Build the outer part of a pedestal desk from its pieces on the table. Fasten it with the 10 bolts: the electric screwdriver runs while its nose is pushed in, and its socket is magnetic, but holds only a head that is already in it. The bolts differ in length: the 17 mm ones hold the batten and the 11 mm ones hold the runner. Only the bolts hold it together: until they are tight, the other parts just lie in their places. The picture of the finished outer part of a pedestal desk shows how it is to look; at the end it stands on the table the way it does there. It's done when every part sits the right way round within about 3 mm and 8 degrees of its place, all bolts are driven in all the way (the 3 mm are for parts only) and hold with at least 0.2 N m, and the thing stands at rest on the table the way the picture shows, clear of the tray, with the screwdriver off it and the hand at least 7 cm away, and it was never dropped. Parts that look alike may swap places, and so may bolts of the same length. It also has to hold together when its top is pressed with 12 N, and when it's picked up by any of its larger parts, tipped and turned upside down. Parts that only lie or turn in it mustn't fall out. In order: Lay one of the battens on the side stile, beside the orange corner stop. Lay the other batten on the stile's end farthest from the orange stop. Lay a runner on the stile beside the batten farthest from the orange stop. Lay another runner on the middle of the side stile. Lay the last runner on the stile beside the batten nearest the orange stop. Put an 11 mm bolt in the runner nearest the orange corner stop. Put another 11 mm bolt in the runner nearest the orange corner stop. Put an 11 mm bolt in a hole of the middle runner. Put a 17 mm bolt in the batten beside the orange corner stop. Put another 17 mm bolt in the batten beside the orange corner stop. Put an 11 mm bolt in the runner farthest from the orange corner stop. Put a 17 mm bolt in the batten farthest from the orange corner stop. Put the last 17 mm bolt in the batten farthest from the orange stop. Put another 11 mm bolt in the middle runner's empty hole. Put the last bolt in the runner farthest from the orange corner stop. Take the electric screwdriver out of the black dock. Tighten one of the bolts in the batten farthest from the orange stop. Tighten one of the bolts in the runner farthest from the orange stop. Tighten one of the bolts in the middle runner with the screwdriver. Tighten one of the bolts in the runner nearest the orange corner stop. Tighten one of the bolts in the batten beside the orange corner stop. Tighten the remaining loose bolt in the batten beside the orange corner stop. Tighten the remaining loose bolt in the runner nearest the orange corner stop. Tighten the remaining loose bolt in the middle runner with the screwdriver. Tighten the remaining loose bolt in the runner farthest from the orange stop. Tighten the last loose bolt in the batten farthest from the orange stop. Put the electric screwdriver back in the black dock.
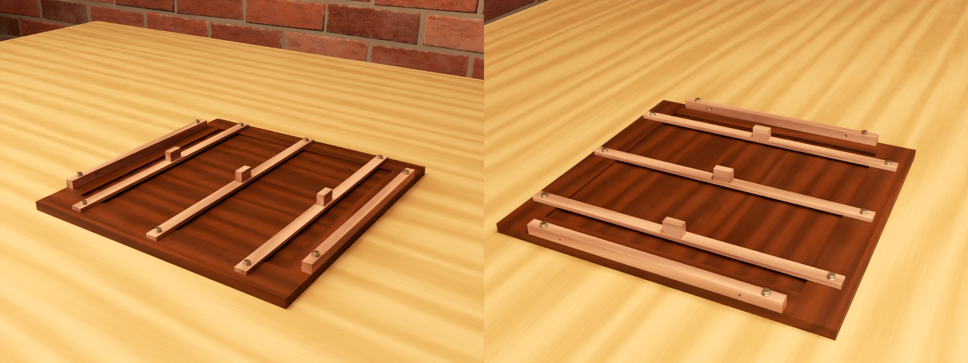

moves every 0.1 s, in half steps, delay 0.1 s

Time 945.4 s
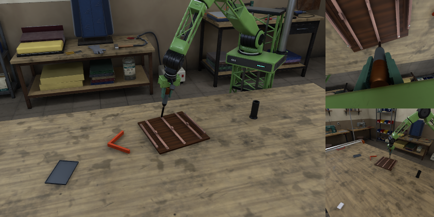C530 R500680587482597518409491459030e565536636

R520514483507500508500
R517510485504500505500
R514500488501500502500
R509488492499500498500
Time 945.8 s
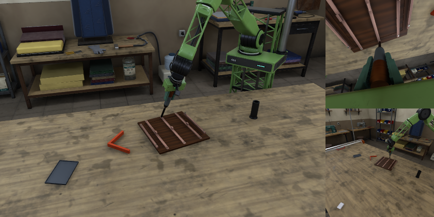C530 R503681584473592527410486458030e570539629

R506474498
R502468499
R500474500
R500482500
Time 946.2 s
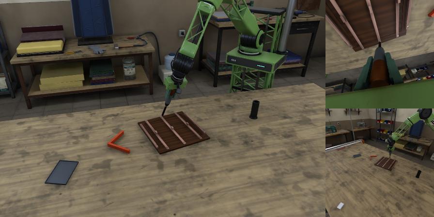C530 R504677583474593527410487458030e571536630

hold
R500496500
hold
hold
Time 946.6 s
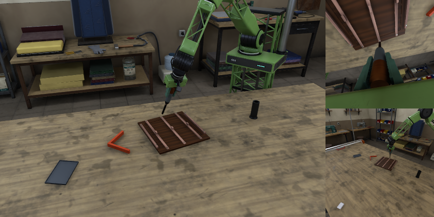C530 R504674583474593527410487458030e572535631

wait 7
R501498502
R505496509497500497500
R511492522492500491500
R517490538488500486500
R522488550483500483500
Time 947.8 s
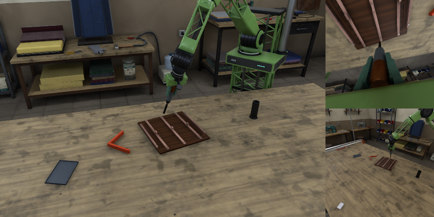C530 R506674586478595523410489458030e572532633

R527486558479500479500
R529484563477500477500
R527486561477500480500
R525490553481500482500
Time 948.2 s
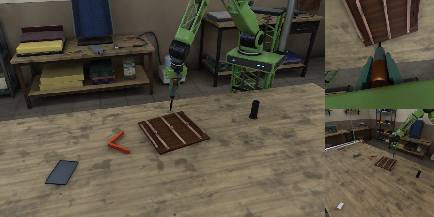C530 R512671598491599508409495460030e570522646

R520496541485500486500
R512504526491500492500
R506508513496500495500
R501506504
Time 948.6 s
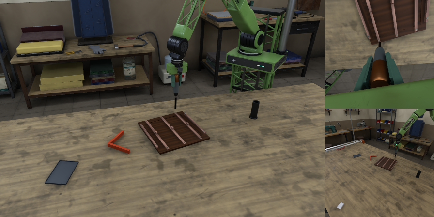C530 R516671606499600498408499460030e568517655

hold
hold
hold
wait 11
R503502497
